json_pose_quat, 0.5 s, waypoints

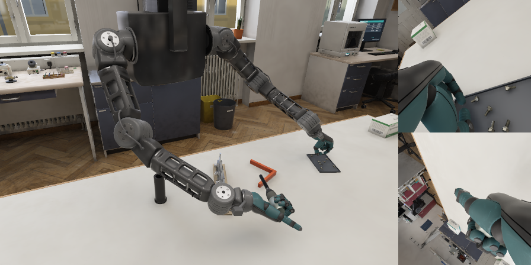R 687 59 180, 39 78 50, 36 37 -86, 0, tips 65 95 80, 22 34 67, 5 31 61, -11 32 66. L 455 587 24, 3 5 -100, -23 -97 -6, 1, tips 17 -35 106, 18 -59 108, 7 -44 74, -10 -40 66. Base. Camera 997 -493 685, -74 49 -46, 55 84 1
{"right": {"position": [0.687, 0.059, 0.180], "rotation": [0.824, -0.496, 0.077, -0.264], "gripper": 0.000, "thumb": [0.065, 0.095, 0.080], "index": [0.022, 0.034, 0.067], "middle": [0.005, 0.031, 0.061], "ring": [-0.011, 0.032, 0.066]}, "left": {"position": [0.455, 0.587, 0.024], "rotation": [0.026, -0.993, 0.117, -0.014], "gripper": 0.001, "thumb": [0.017, -0.035, 0.106], "index": [0.018, -0.059, 0.108], "middle": [0.007, -0.044, 0.074], "ring": [-0.010, -0.040, 0.066]}, "base": [0.000, 0.000, 0.000]}

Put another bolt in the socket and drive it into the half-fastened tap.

{"right": {"position": [0.687, 0.060, 0.181], "rotation": [0.823, -0.497, 0.079, -0.262], "thumb": [0.063, 0.096, 0.080], "index": [0.022, 0.036, 0.062], "middle": [0.005, 0.035, 0.057], "ring": [-0.012, 0.035, 0.061]}, "left": {"position": [0.456, 0.564, 0.024], "rotation": [0.005, -0.992, -0.123, -0.002], "thumb": [0.018, -0.036, 0.106], "middle": [0.007, -0.043, 0.074]}}
